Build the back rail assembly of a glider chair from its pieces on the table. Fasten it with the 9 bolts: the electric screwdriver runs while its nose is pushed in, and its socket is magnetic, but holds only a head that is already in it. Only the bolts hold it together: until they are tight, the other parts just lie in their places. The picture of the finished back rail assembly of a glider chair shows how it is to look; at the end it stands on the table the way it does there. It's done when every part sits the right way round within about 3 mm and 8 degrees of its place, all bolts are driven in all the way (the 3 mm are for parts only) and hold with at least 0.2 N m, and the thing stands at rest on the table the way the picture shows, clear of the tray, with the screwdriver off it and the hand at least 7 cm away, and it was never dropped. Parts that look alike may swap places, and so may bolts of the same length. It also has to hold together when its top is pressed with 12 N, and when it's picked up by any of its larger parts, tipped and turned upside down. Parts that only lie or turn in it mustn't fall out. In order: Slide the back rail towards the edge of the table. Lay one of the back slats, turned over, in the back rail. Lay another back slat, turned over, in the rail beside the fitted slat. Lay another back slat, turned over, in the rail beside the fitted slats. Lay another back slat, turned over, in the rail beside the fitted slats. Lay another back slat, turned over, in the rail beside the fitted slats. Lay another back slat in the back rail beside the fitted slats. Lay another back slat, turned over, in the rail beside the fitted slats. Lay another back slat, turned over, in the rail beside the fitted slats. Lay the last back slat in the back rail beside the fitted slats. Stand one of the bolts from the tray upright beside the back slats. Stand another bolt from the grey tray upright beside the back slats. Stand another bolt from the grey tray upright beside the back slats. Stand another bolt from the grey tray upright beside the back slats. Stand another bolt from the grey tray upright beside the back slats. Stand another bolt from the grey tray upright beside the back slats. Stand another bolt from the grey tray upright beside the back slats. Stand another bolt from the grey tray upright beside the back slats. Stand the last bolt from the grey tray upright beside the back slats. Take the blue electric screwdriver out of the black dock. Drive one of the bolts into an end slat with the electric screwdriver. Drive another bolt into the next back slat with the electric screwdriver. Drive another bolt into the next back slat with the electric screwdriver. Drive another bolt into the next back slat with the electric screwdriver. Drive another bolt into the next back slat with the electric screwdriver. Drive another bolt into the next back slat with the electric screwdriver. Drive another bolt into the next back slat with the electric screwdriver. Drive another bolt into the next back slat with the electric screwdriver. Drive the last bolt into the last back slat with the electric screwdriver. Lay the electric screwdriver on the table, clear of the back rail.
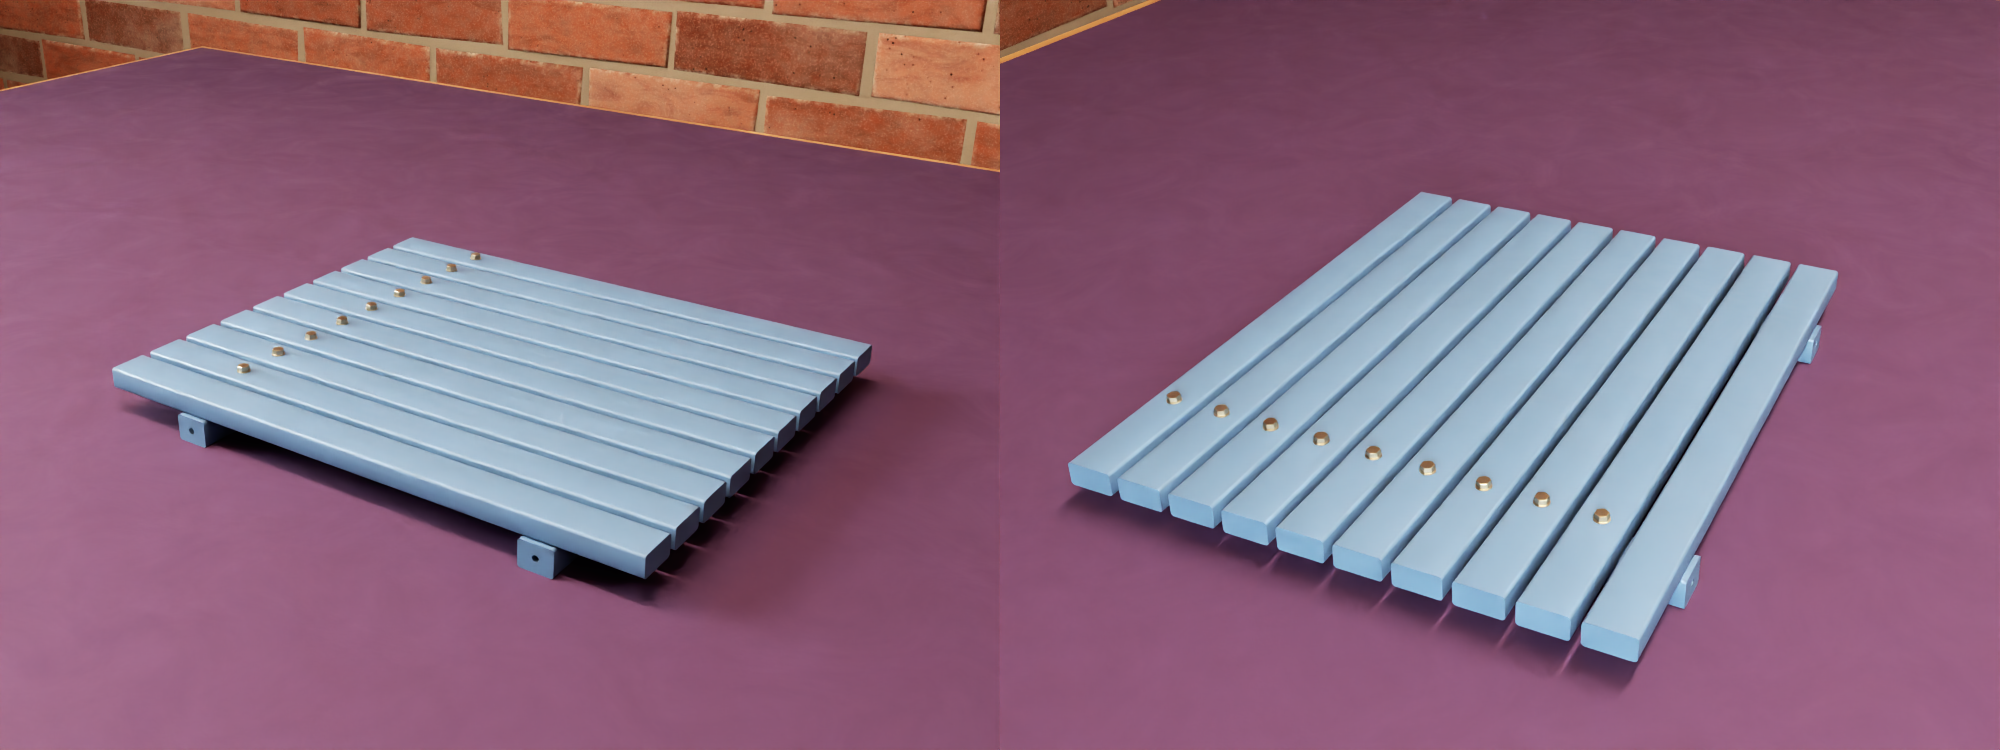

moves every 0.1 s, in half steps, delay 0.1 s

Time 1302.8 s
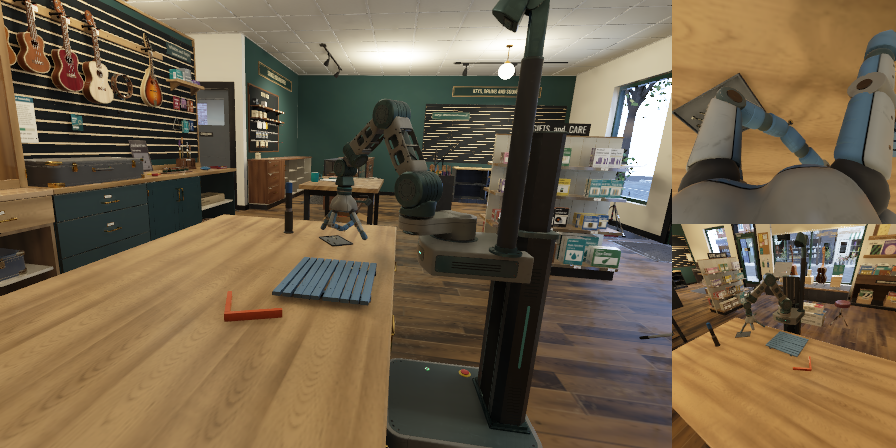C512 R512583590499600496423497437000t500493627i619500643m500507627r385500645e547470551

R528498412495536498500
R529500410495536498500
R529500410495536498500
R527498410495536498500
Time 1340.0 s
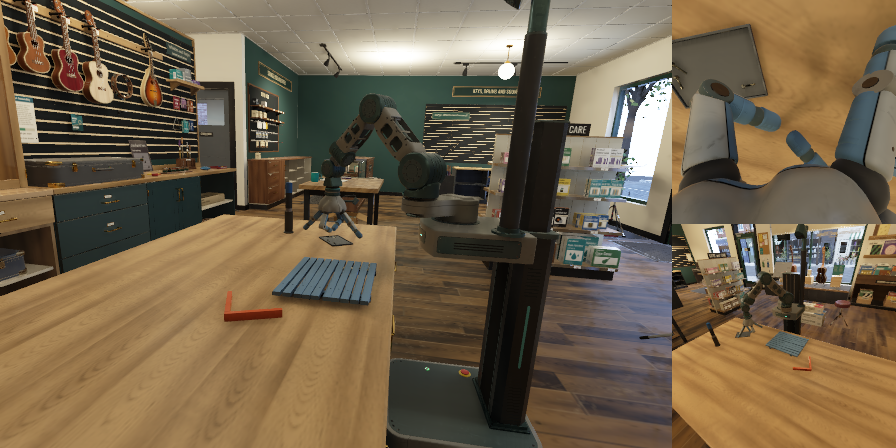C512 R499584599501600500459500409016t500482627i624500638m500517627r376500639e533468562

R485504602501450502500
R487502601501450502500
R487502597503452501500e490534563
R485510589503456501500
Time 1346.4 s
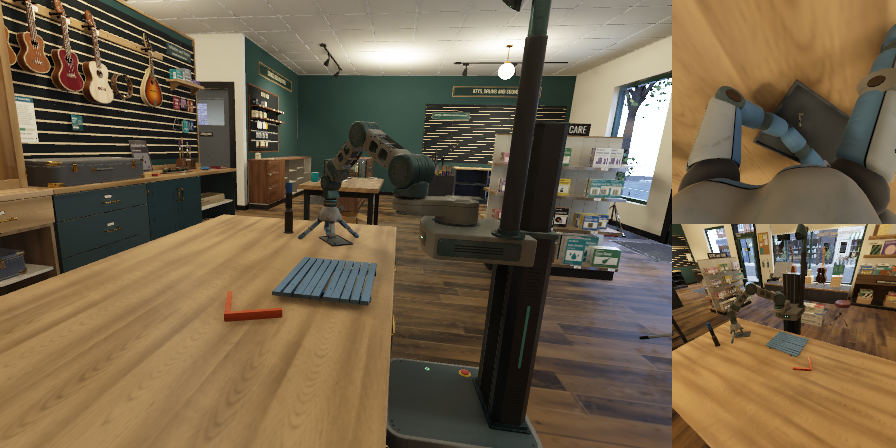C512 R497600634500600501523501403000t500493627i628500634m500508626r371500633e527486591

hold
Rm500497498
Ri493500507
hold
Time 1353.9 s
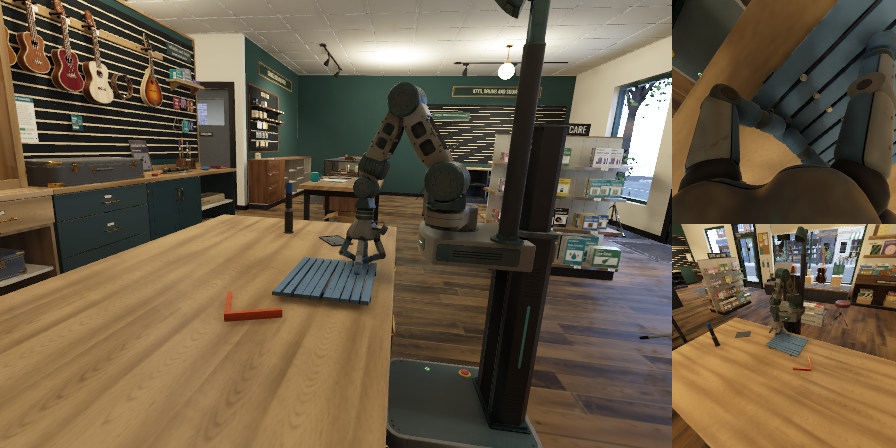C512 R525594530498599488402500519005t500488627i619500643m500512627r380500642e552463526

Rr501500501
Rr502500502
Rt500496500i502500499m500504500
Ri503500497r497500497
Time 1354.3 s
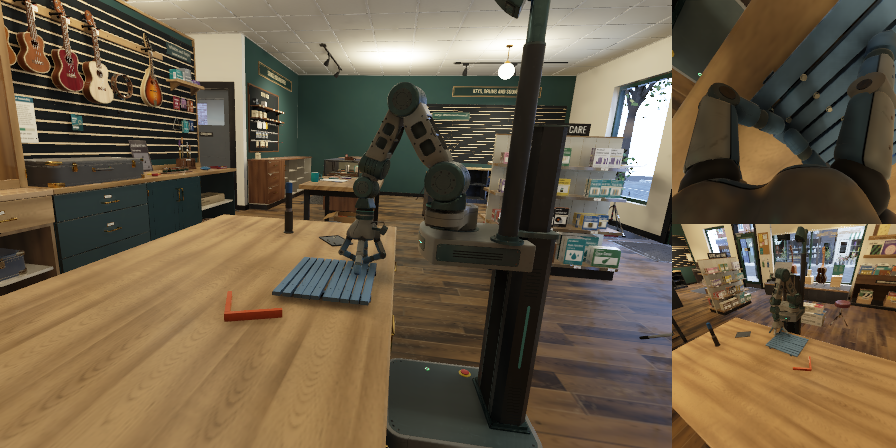C512 R525594530498599488402500519006t500487627i619500643m500513627r381500642e552463526

Ri504500496r495500495
Rr494500495
Rr497500497
R500494500i502500498r499500499
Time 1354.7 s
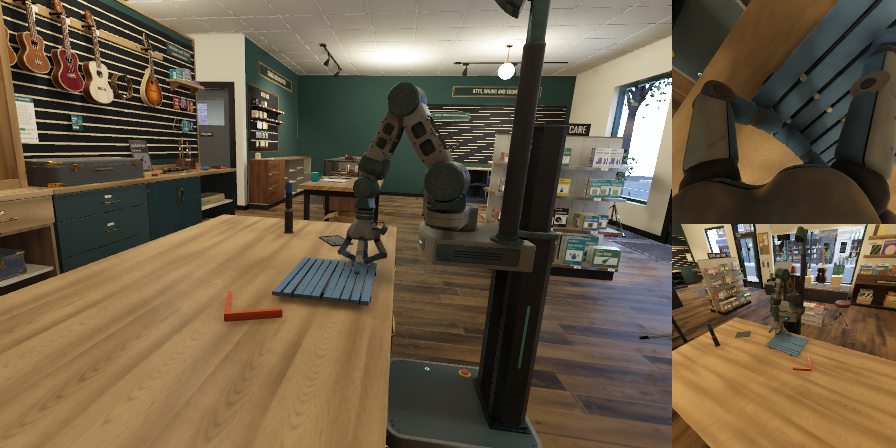C512 R525594530498599488402500519014t500484627i623500639m500516627r376500638e552463526

R499484503504502498500i501500499e523496484
R501468506510502498500
R502456510516500497500
R502458510516498497500
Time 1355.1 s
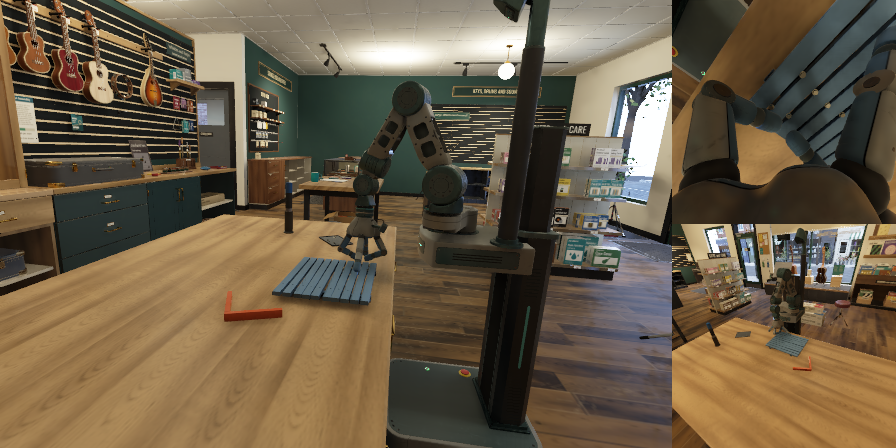C512 R525589531498600493402500520014t500484627i624500638m500516627r376500638e559461520

R502474510512500497500
R501488506507500497500
hold
hold
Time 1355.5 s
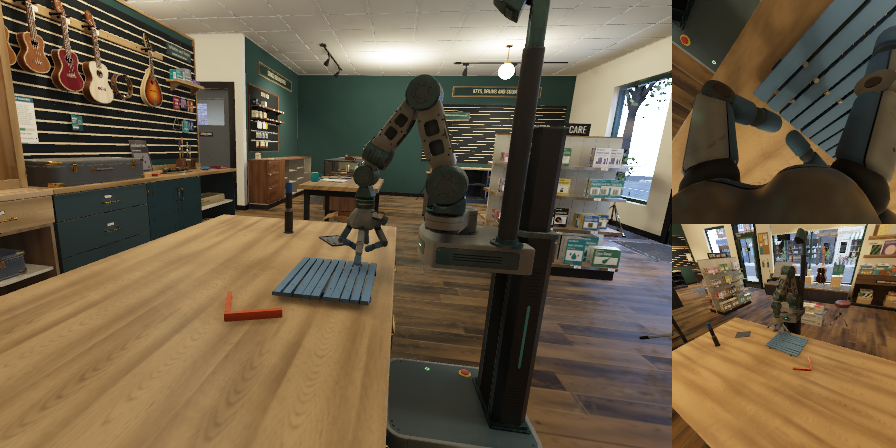C512 R525584533500600501402500519014t500484627i624500638m500516627r376500638e563459517

hold
hold
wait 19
R500500504500504500500
R498498510500508500500
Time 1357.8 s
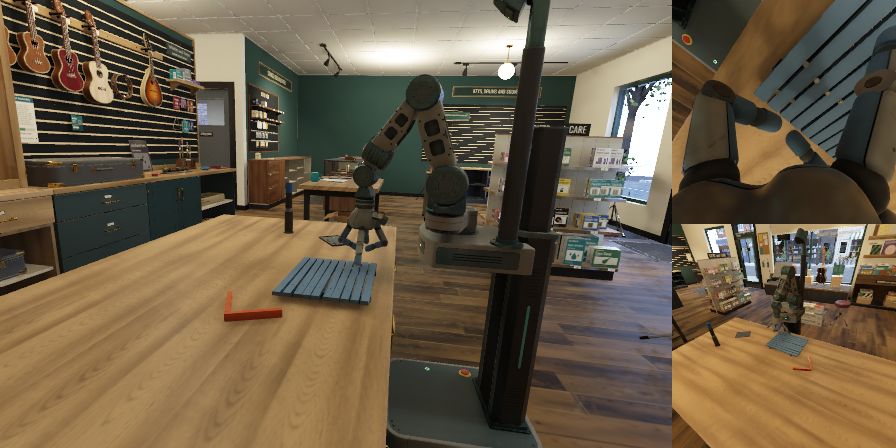C512 R525584533500600501402500519014t500484627i624500638m500516627r376500638e562459517

R494498522500518500500
R490498537500532500500e495510513
R485498552500546500500
R481498562500556500500
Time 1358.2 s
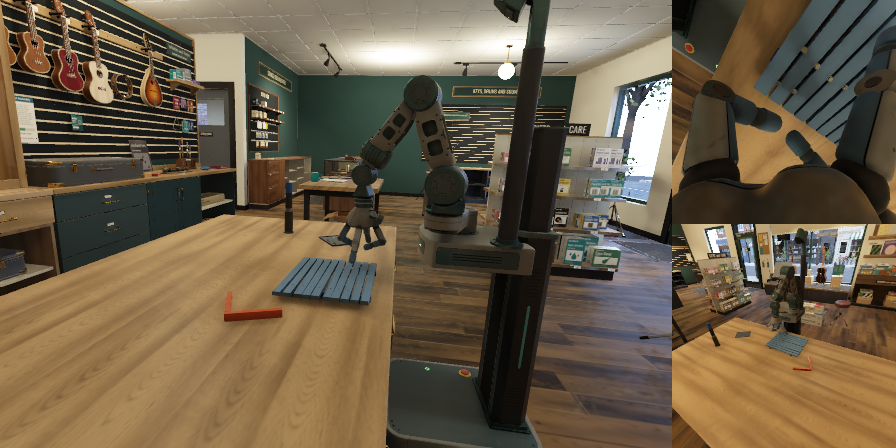C512 R524584539500600501407500537014t500484627i624500638m500516627r376500638e561461520

R478500570500562500500
R477500573500562500500
R478498572500562500500
R478500572501564502500
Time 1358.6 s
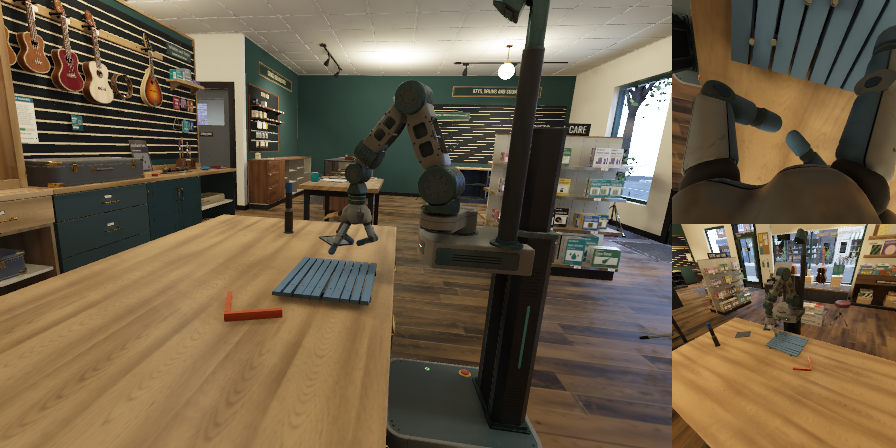C512 R519584553501600500433500574014t500484627i624500638m500516627r376500638e555462529

R480502571501564502500
R481500573500564500500
R482498575500564500500
R479500574500564500500
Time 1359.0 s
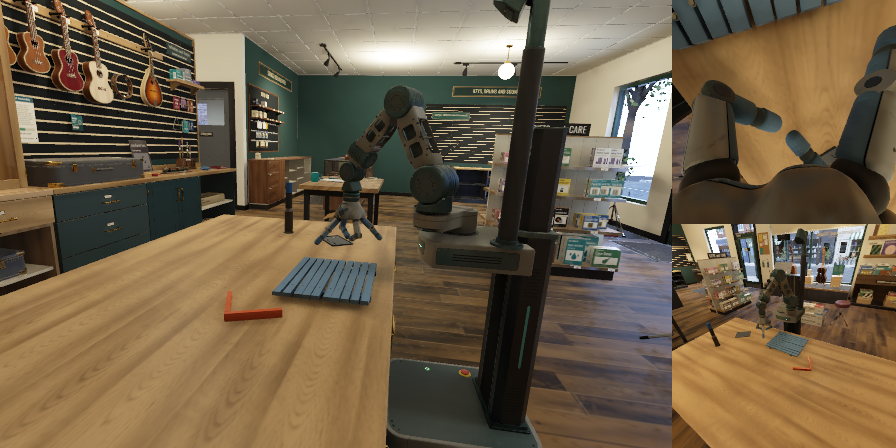C512 R515584569500600500475500597014t500484627i624500638m500516627r376500638e549465539

R478500572501564502500e480520541
R478500572500562500500
R480500571502562499500
R478502572503562501500
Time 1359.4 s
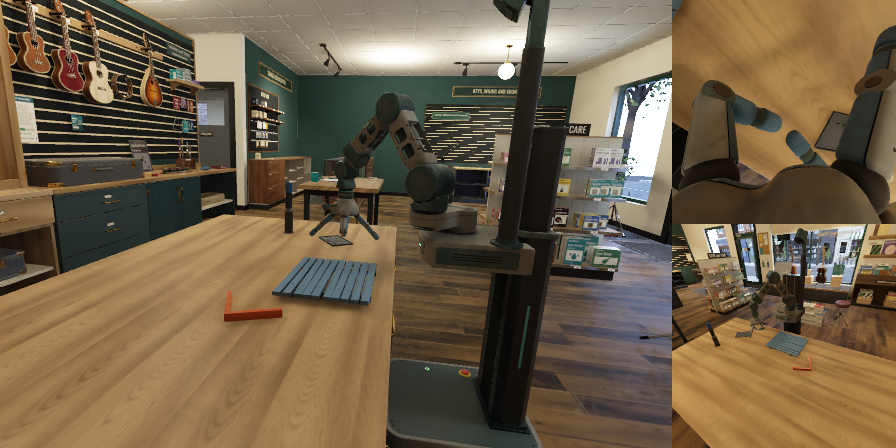C512 R511584585501600500523500597014t500484627i624500638m500516627r376500638e544469549

R480506570501560502500
R481514562501556502500
R484520555500550500500
R486522543500540500500
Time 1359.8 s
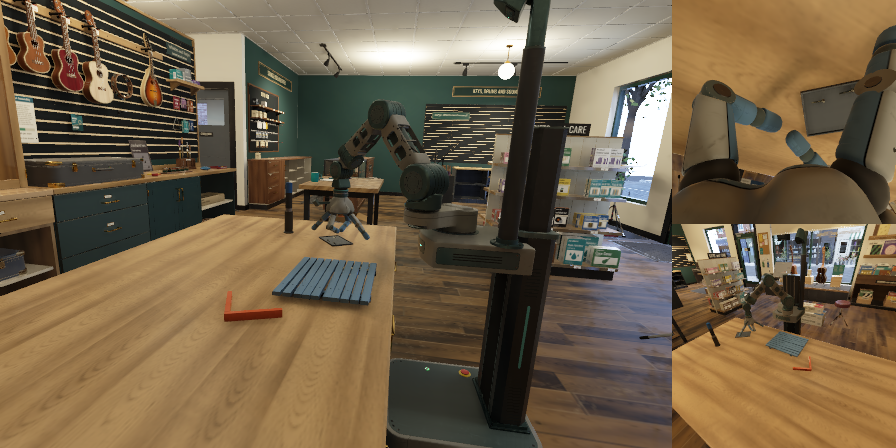C512 R506586599501600500562500579014t500484627i624500638m500516627r376500638e539473559

R490520533501528502500
R493516520503516501500
R498508510503508501500
R499504503500504500500
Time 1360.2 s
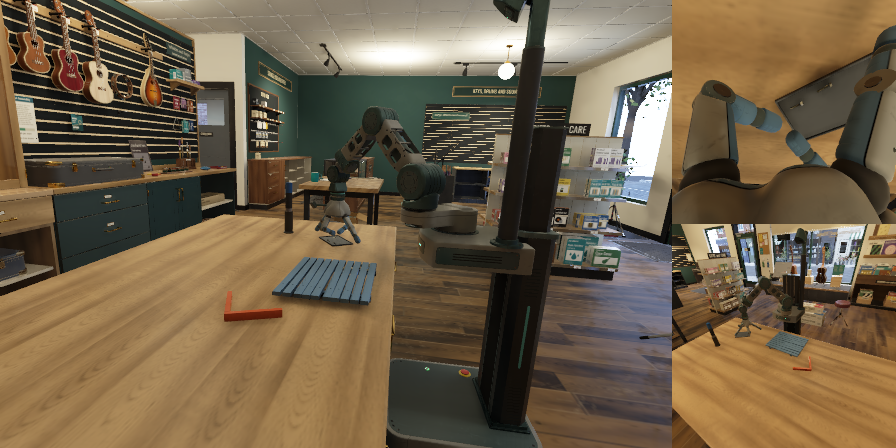C512 R504590605501600500575500566014t500484627i624500638m500516627r376500638e537476563

hold
hold
hold
hold
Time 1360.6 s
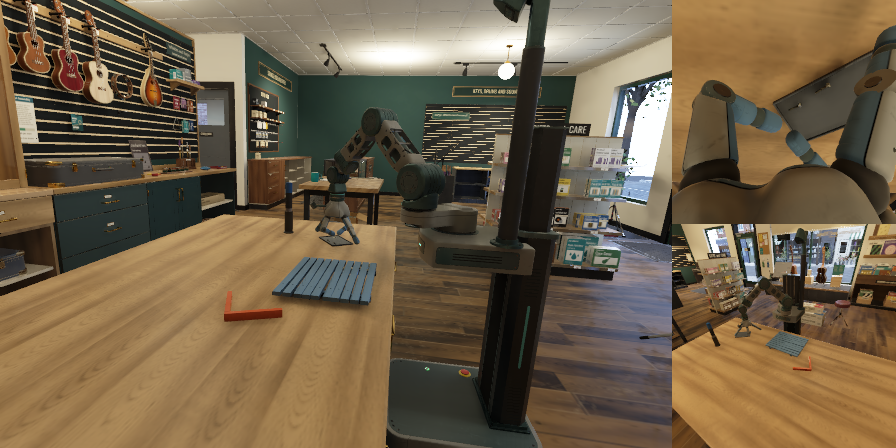C512 R504590605500600500576500565014t500484627i624500638m500516627r376500638e537477563

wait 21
R501500502
R500506504500502500500
R498512510
R495520515501504502500
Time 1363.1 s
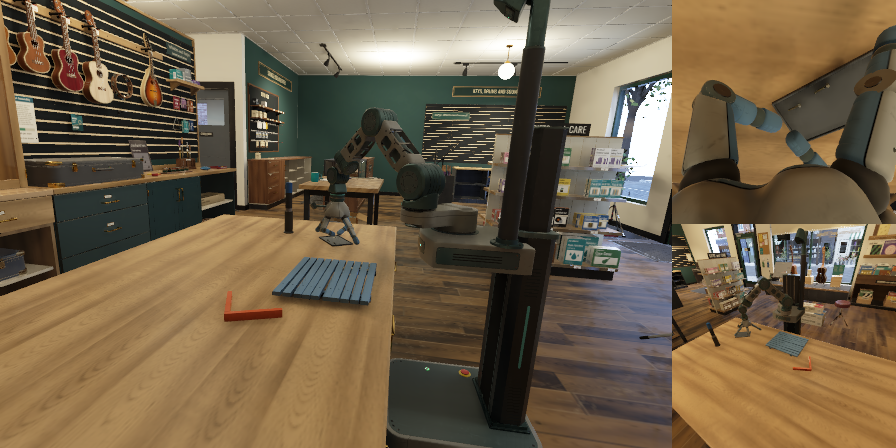C512 R504591606501600500577500564014t500484627i624500638m500516627r376500638e536477564

R495526515503506501500
R498526510
R498526505500502500500
R500524504
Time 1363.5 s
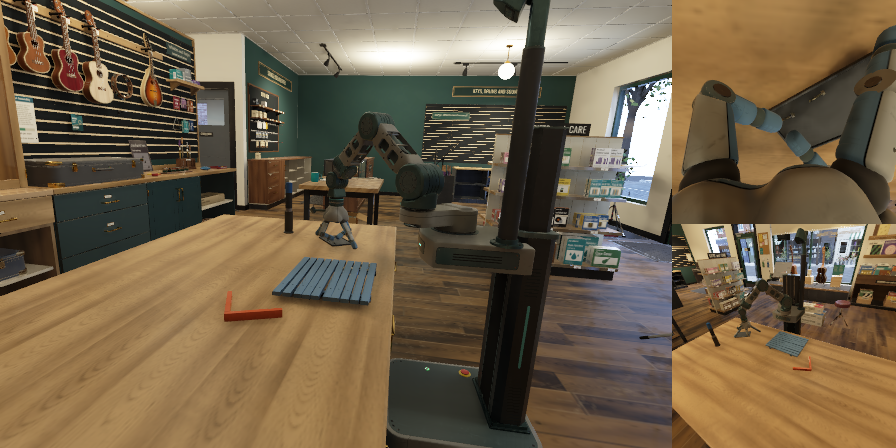C512 R503597608500600500579500562014t500484627i624500638m500516627r376500638e534481568

R503524501
R502524499
R502524499
R504526498
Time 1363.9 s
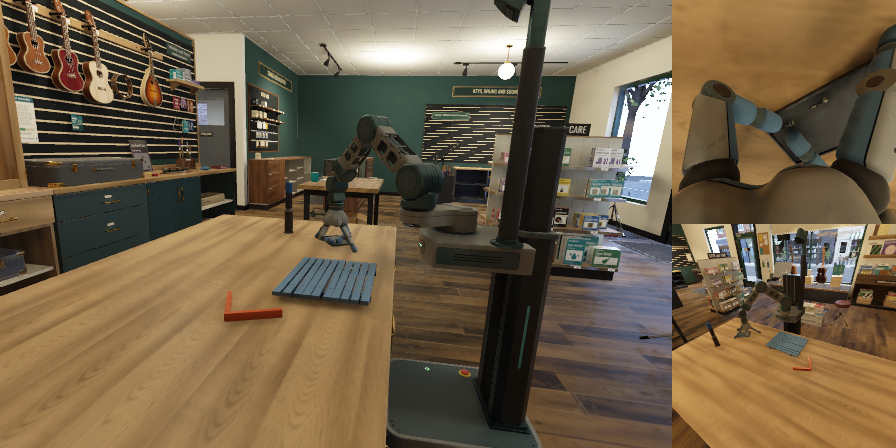C512 R503600609500600500579500562013t500484626i627500636m500516627r372500634e533483570

R503526497t500499501r504500504
Rt500499502i496500504
Rt500498503
Rt500498504i495500505r507500507
Rr508500508
Rt500497505r509500509
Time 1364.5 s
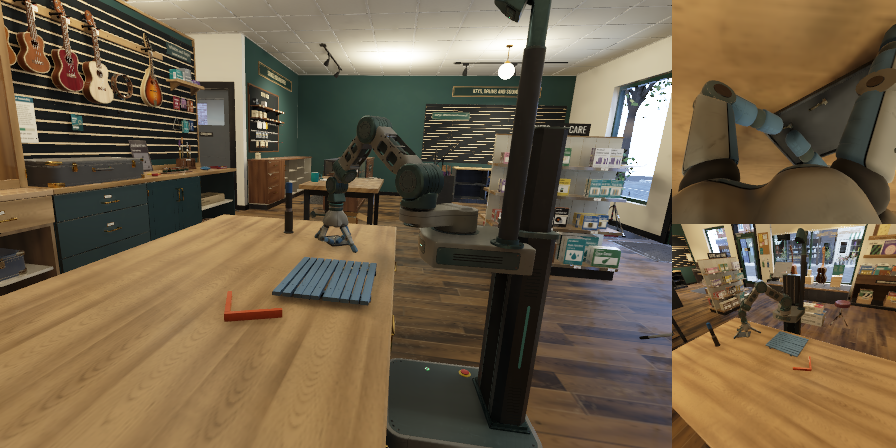C512 R503600609500600500579500562012t500485626i627500635m500516627r372500634e533483570

Rt500499504i494500506m500498500
R503522497t500503502i496500504m500495500r506500506
R503520497t500503502r505500505
Rt500504501i497500503m500495500r504500504
Rt500504501m500495500
Rt500504501m500495501
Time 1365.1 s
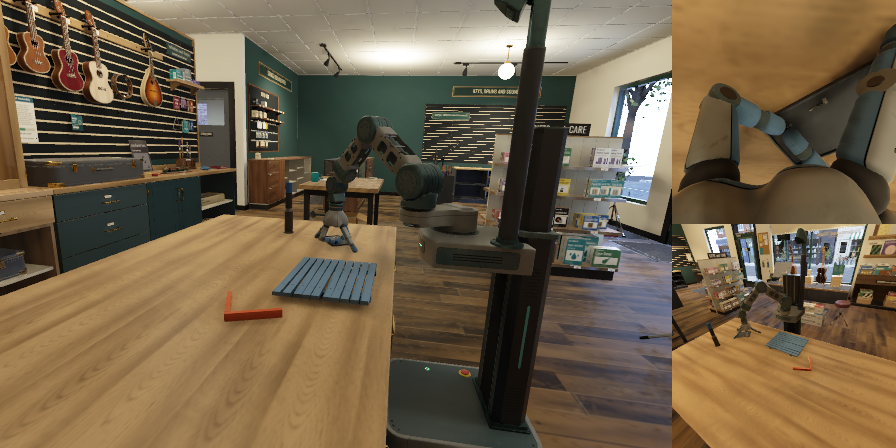C512 R503600609500600500579500562002t500490627i628500634m500511627r371500633e533483570

Rm500498500
Rt500501499i495500505m500498498r506500506
Rt500502498i493500507m500497497r507500507
hold
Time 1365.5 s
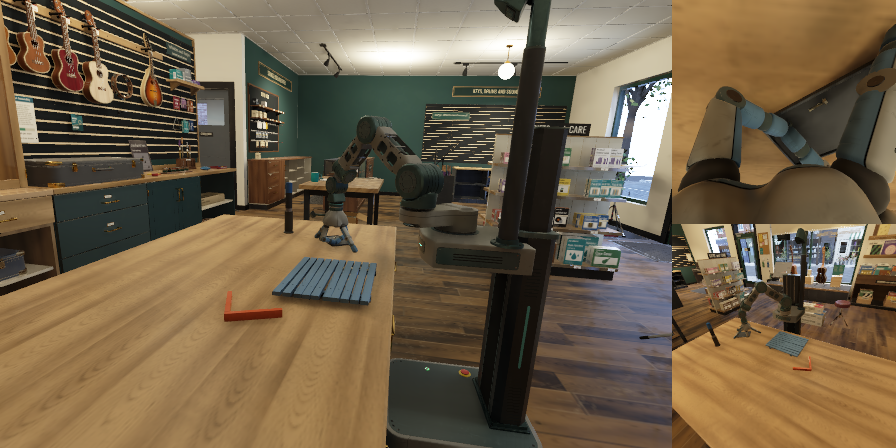C512 R503600609500600500579500562000t500493627i628500634m500507627r371500633e533483570

Rm500497498
Ri493500507
hold
hold
hold
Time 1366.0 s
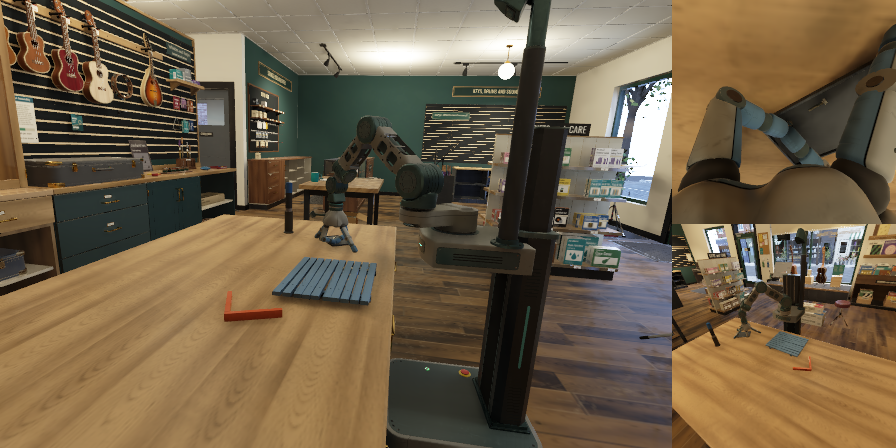C512 R503600609500600501579500562000t500493626i627500635m500507626r371500633e533483570

hold
hold
Rm500497498
Rt500502499
hold
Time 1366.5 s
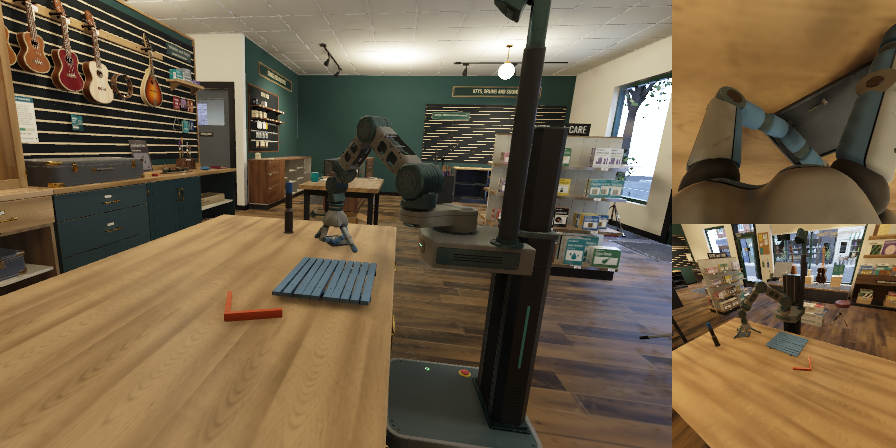C512 R503600609500600501579500562000t500493627i627500635m500507626r371500633e533483570

hold
R505518496
R505514496t500501499m500498498
R505510496m500498499
